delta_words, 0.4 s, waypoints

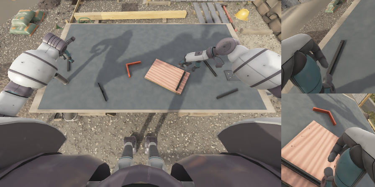R 328 608 438, 0 100 -3, -90 1 43, 6, tips 25 39 133, 26 77 135, 9 55 93. L -549 618 527, -2 100 1, 87 2 -50, 8, tips 24 -38 133, 26 -78 135, 9 -54 93. Base. Head 0 68. Camera 725, 0 93 38, 100 0 0

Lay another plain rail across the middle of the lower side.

R right 1 up 22 away 13 tipaway 1 ccw 2 open 1t500500500i500500500m500500500 L left 42 down 18 away 11 ccw 25 tipleft 1 close 1t499500501i499500500m500500500 B500500500
